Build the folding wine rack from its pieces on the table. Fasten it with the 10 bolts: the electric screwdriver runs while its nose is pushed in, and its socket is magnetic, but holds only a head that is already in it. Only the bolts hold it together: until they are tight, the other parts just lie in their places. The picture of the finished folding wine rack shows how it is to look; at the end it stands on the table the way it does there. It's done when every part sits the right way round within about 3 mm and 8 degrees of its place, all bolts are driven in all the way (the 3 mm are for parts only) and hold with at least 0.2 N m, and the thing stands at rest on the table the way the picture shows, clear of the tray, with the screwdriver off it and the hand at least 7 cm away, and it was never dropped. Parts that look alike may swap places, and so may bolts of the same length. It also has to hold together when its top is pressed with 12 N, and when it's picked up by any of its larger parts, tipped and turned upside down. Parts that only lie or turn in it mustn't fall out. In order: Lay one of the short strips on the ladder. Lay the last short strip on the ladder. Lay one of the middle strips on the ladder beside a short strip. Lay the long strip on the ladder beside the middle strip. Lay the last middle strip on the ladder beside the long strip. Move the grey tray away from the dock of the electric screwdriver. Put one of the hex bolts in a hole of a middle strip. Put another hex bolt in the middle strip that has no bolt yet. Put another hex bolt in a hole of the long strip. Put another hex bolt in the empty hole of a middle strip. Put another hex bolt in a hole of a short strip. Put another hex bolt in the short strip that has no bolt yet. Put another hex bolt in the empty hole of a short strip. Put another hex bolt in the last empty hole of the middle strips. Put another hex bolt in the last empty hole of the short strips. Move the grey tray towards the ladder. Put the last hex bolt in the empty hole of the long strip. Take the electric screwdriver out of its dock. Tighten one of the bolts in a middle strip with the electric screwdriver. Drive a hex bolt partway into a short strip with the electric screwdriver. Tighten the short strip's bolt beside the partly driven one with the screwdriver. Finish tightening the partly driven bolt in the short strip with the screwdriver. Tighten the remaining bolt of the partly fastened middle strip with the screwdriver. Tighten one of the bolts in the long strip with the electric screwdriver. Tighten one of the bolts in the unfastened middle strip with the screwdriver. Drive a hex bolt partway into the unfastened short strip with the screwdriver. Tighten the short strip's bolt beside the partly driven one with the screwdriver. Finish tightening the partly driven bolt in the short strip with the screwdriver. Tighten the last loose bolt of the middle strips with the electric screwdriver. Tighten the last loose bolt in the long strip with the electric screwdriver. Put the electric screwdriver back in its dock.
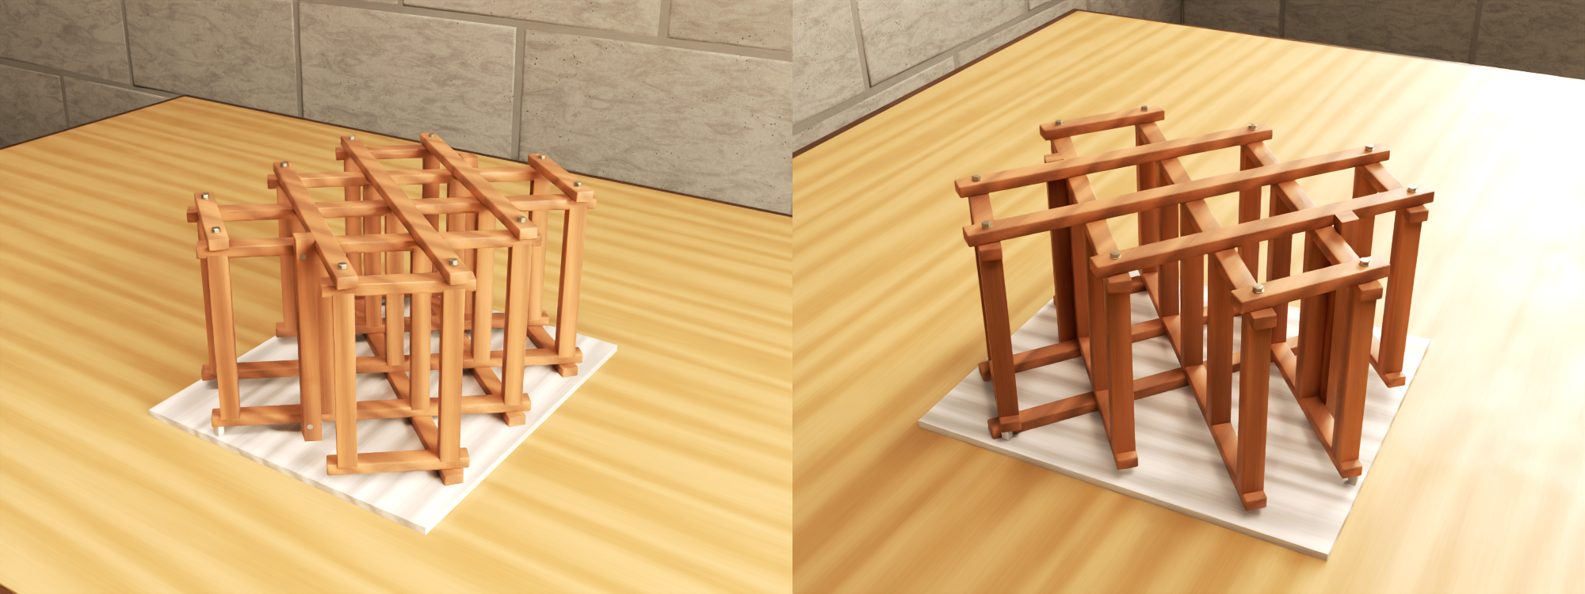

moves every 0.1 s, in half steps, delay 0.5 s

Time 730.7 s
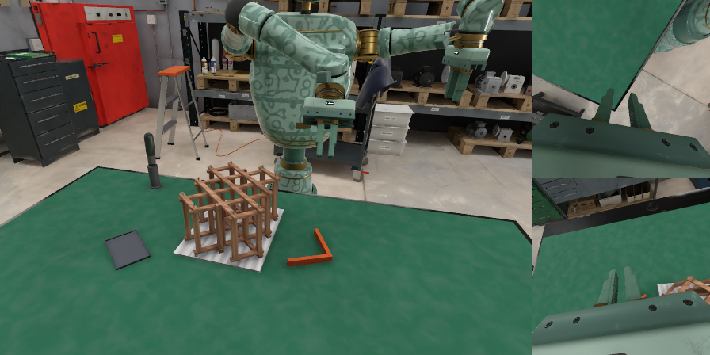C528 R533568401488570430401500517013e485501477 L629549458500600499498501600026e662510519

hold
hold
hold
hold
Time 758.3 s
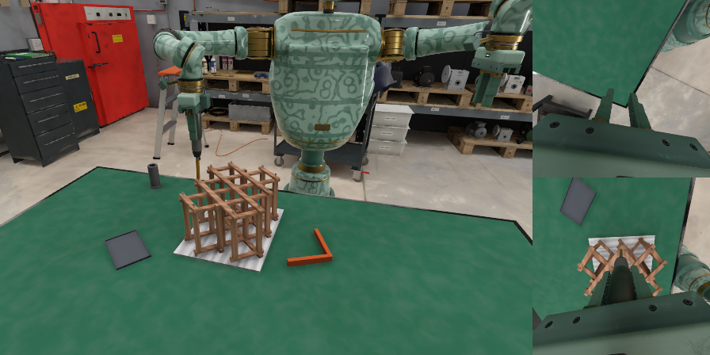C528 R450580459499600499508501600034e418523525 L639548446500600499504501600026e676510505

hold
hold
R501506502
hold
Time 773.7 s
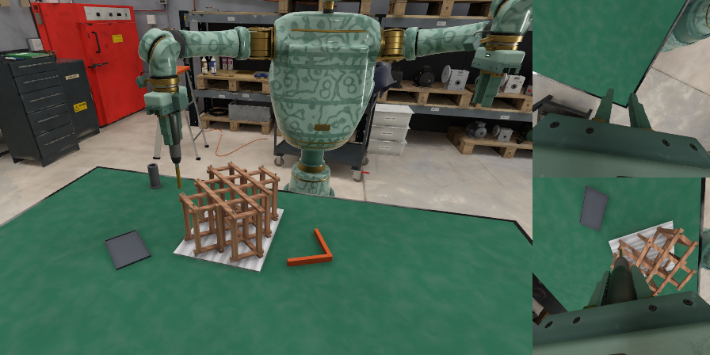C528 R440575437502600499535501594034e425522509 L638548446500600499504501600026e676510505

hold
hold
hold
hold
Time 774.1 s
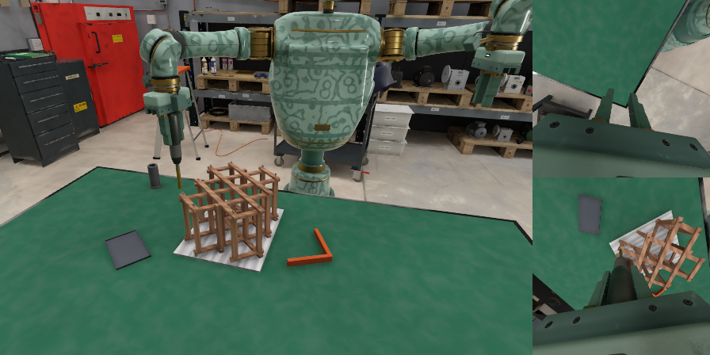C528 R440575438501600498550501587034e425523510 L638548446500600499504501600026e676510505

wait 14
R502498499
R504500499
R506502498
R506502498
R505502496
R505502496
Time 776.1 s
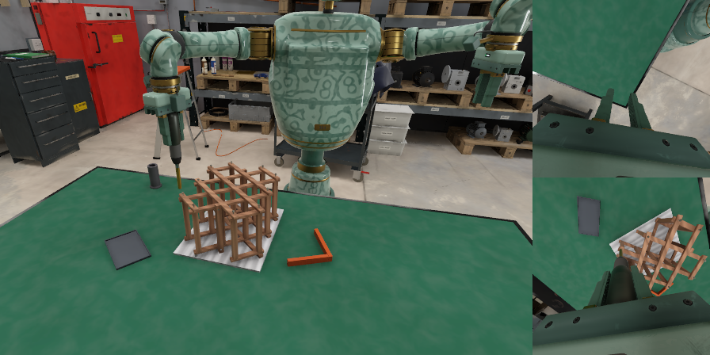C528 R440575438501600498552501586034e425523510 L638548445500600499504501600026e676510505

R506502498
R503502501
R501502502
R501502502
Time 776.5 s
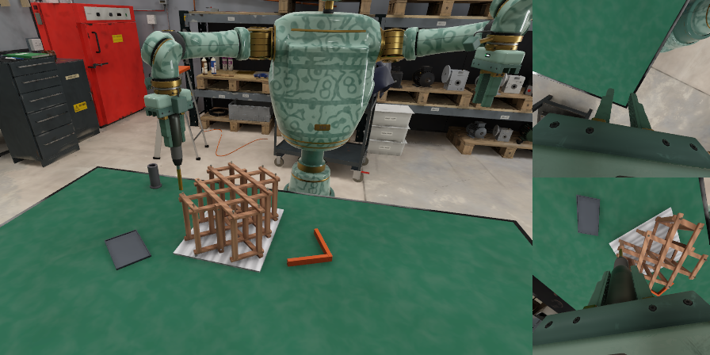C528 R441576437501600498552501586034e426523509 L638548445500600499504501600026e676510505

R501502502
R503502501
R503504501
R503504501
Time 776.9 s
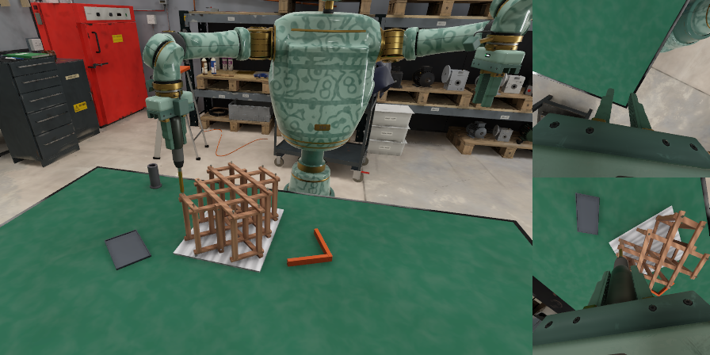C528 R442577436501600498552501586034e426524508 L638548445500600499504501600026e676510505

hold
hold
hold
hold
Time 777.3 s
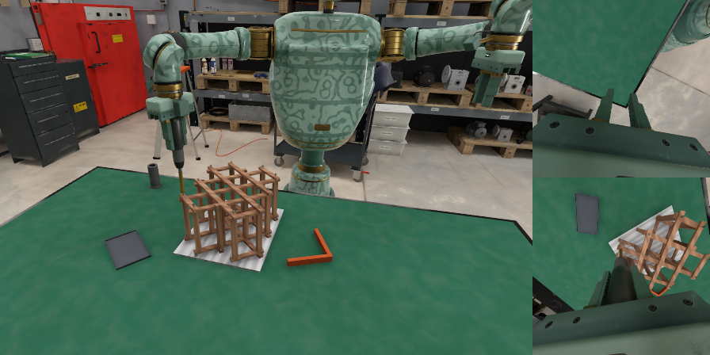C528 R442578437501600498552501585034e426524508 L639548446500600499504501600026e676510505

hold
hold
hold
hold
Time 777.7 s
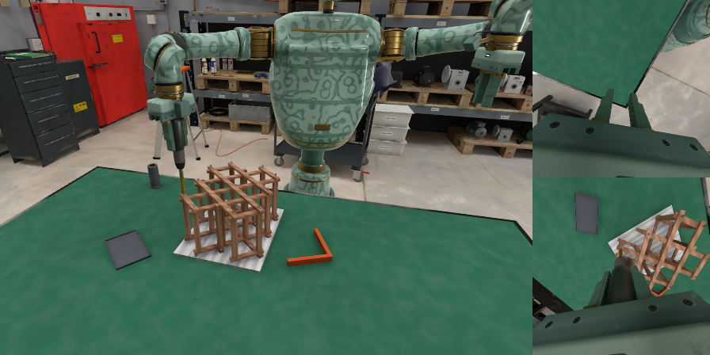C528 R443579437501600498552501586034e426524508 L638548446500600499504501600026e676510505

hold
hold
R501500502
R499500503
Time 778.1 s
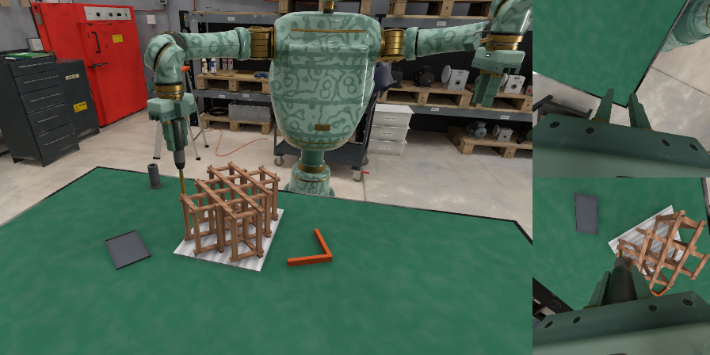C528 R443579437501600498552501586034e426524508 L639548446500600499504501600026e676510505

hold
R496500501
hold
R499498498
hold
R501500502
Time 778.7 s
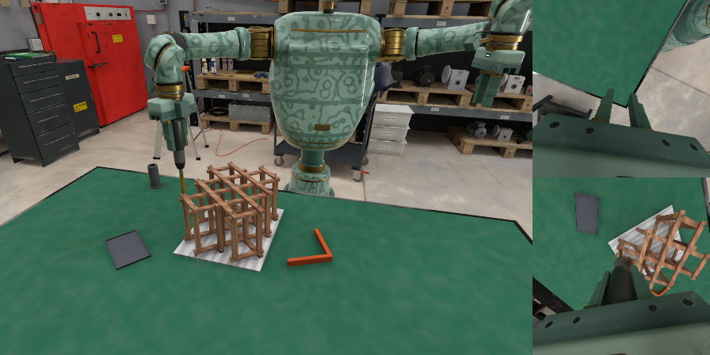C528 R443579437501600498552501586034e426524509 L639548446500600499504501600026e676510505

hold
R499504503
R498506501
R500510500
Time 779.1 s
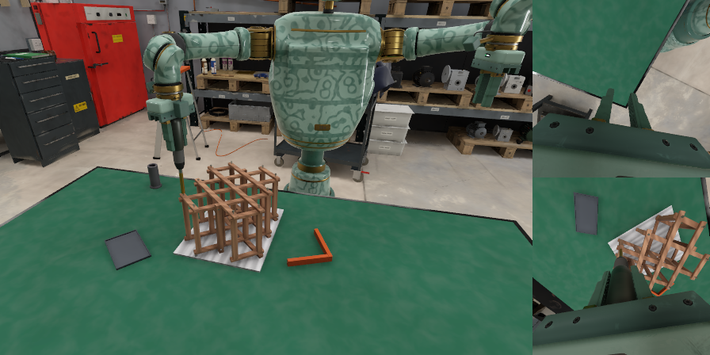C528 R442579437502600498552501586034e426524508 L639548446500600499504501600026e676510505

R500510500
R500510500
hold
R500508500
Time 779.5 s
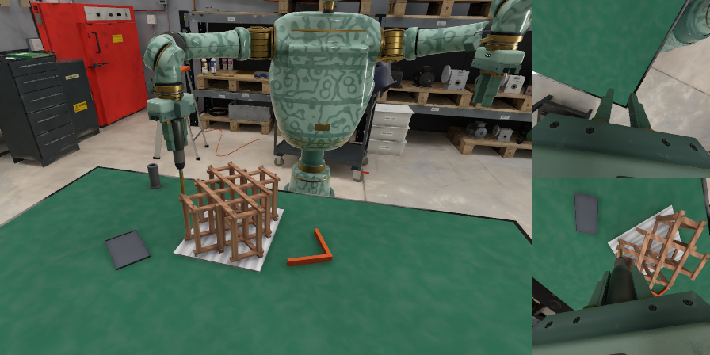C528 R442579437502600498552501586034e425524509 L639548446500600499504501600026e676510505

hold
hold
R498508501
hold
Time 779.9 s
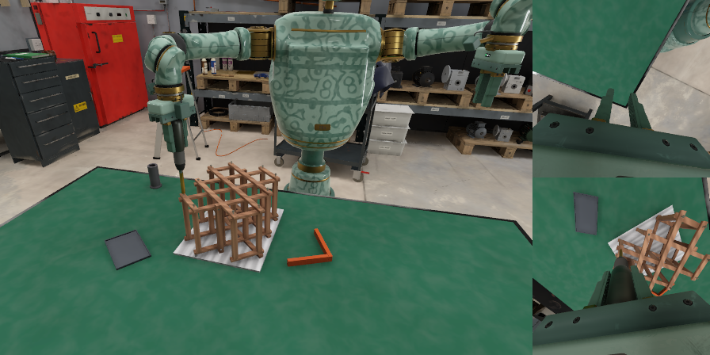C528 R443580437501600498552501586034e426525508 L639548446500600499504501600026e676510505

hold
R500508500
hold
hold
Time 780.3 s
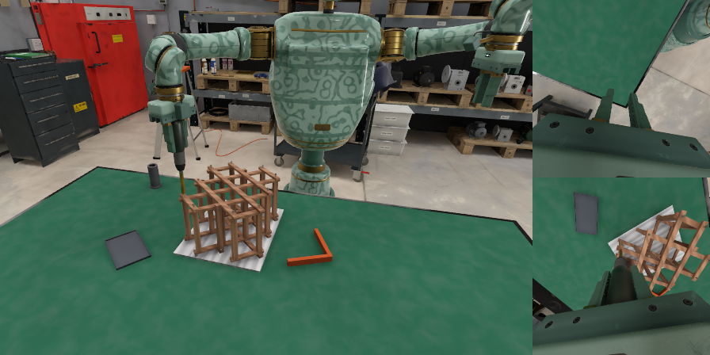C528 R443580437501600498552501586034e426525508 L639548446500600499504501600026e676510505

R498508501
hold
hold
hold
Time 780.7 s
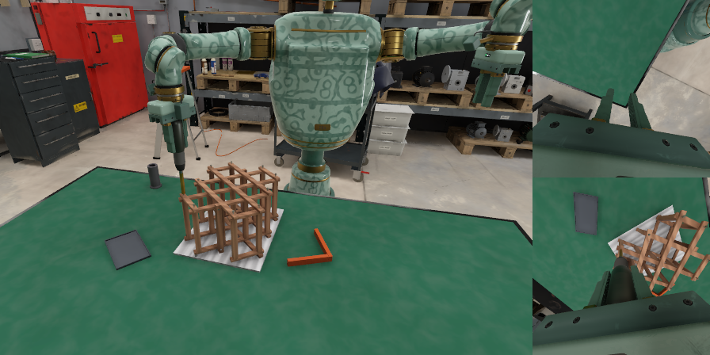C528 R443580437501600498552501586034e426525508 L639548446500600499504501600026e676510505

R498508501
hold
R498508501
hold
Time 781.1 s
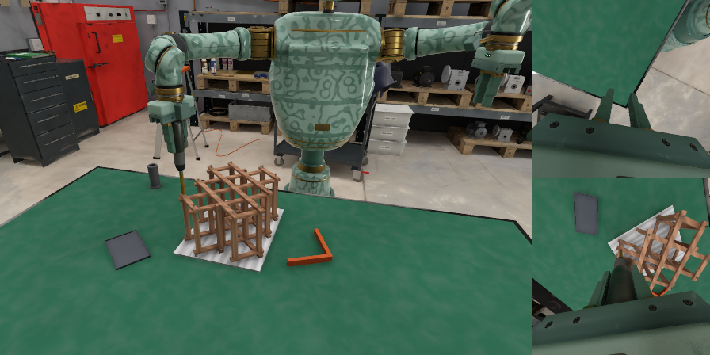C528 R442580437501600498552501586034e426525509 L639548446500600499504501600026e676510505

hold
R498510501
hold
hold
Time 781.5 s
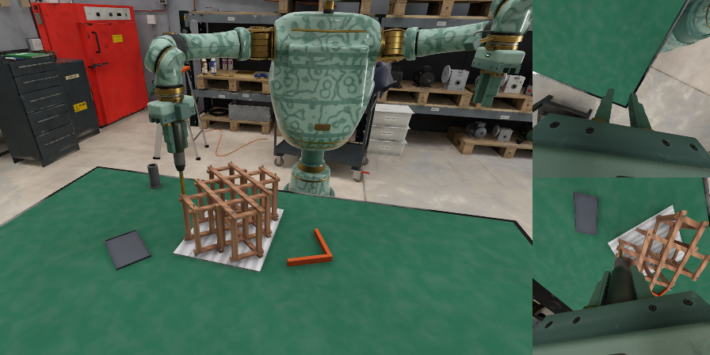C528 R442580437501600498552501586034e426525509 L639548446500600499504501600026e676510505

hold
hold
hold
hold
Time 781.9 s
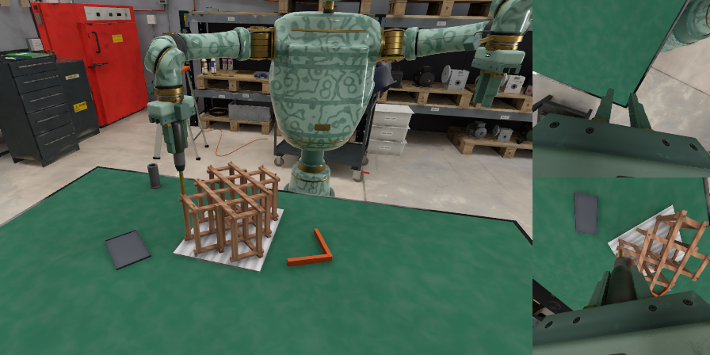C528 R442580437502600498552501586034e426525509 L639548446500600499504501600026e676510505

hold
hold
R500506500
R501500502
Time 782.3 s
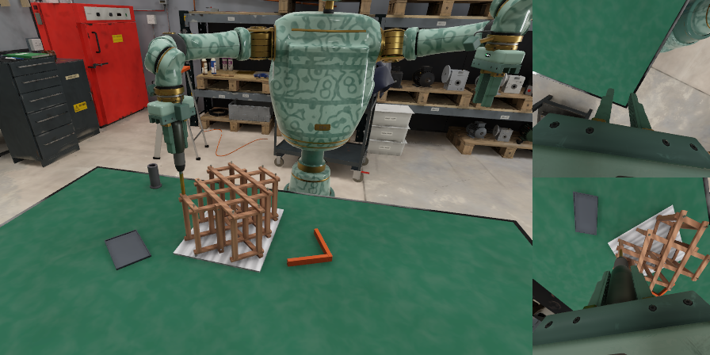C528 R442580437501600498552501586034e426525509 L639548446500600499504501600026e676510505

R501496502500496500500
R498494501500492500500
R500494500502492499500
R501492502
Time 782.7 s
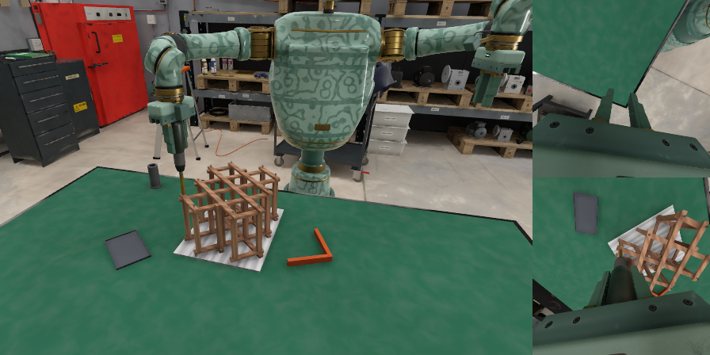C528 R442581437502600498552501586034e426525509 L639548446500600499504501600026e676510505

R501488502
R501486502
R501488502
R501492502
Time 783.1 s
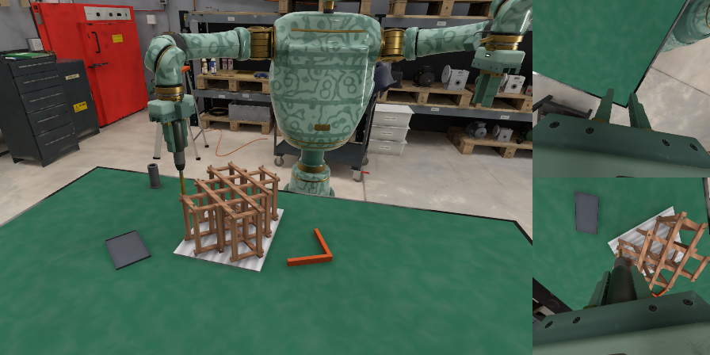C528 R442580437502600498549501587034e426524508 L638548446500600499504501600026e676510505

hold
hold
hold
hold
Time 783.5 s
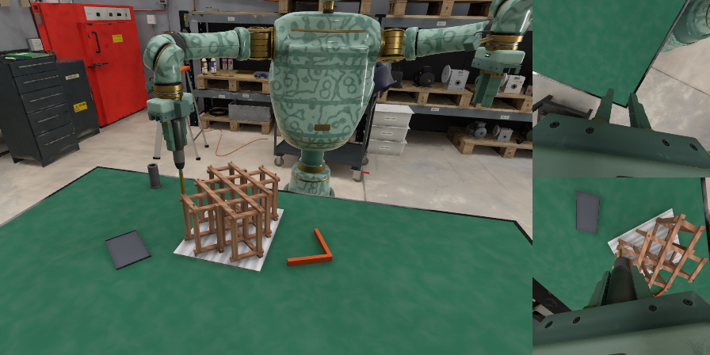C528 R442578437502600499548501588034e426524508 L638548446500600499504501600026e676510505

hold
hold
hold
hold
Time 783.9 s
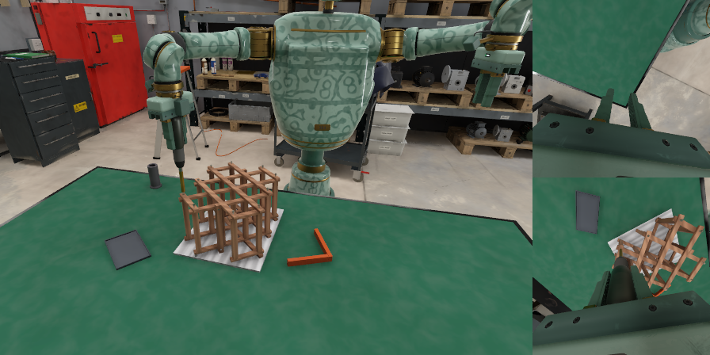C528 R442578437502600499548500588034e426524508 L638548445500600499504501600026e676510505

hold
hold
hold
hold
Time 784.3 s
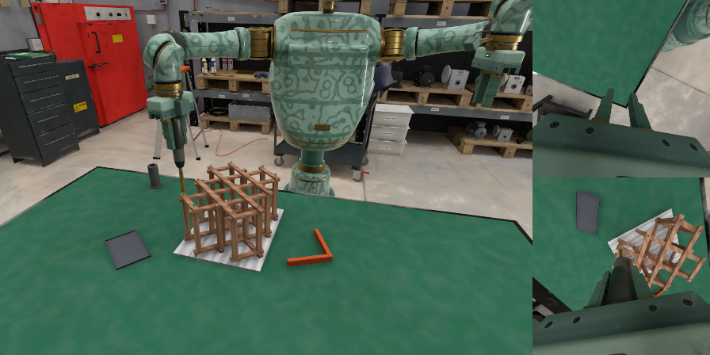C528 R442578437502600499548500588034e426524508 L638548445500600499504501600026e676510505

hold
hold
hold
hold
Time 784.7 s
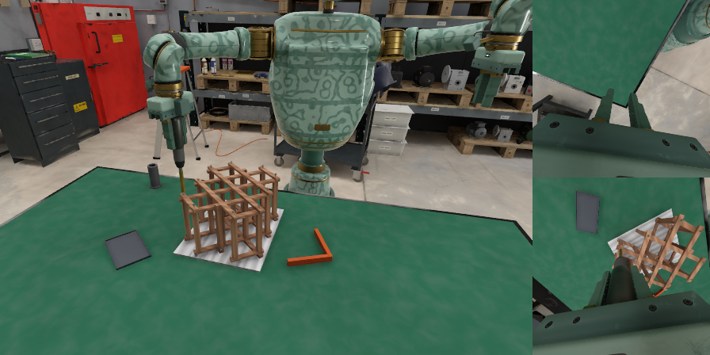C528 R442578437502600499548500588034e426524508 L638548445500600499504501600026e676510505

hold
hold
hold
hold
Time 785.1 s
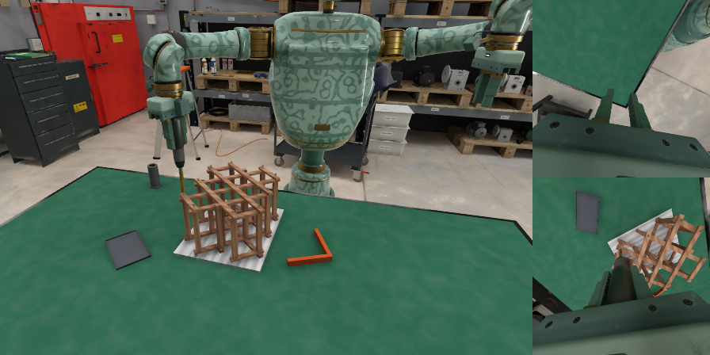C528 R442578437502600499548500588034e426524508 L638548445500600499504501600026e676510505

hold
hold
hold
hold
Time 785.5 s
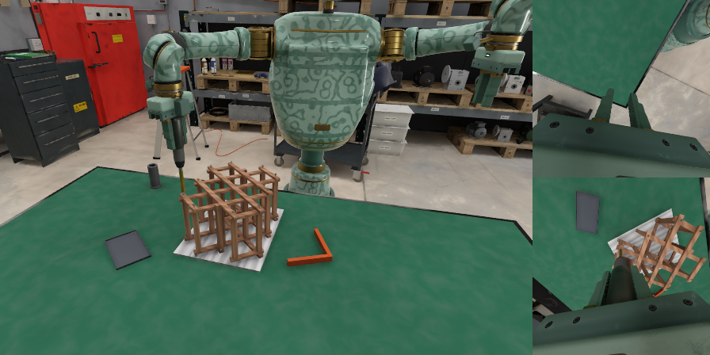C528 R442578437502600499548500588034e426524508 L638548445500600499504501600026e676510505

hold
hold
hold
hold
